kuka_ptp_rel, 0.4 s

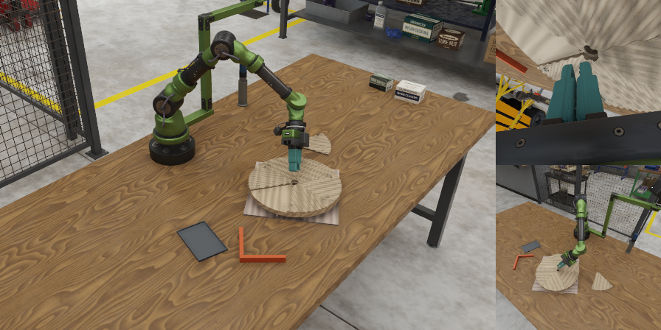R joints -24 36 10 98 -76 67 50, 467 124 87, 39 -50 -77, 11 86 -50, 6. Camera 1272 -1065 1079, -53 63 -57, 76 65 2

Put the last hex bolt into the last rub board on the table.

PTP_REL {A1 -4.35, A2 1.69, A3 0.01, A4 -1.10, A5 -3.98, A6 2.14, A7 -11.24}
GRIP(3.9)
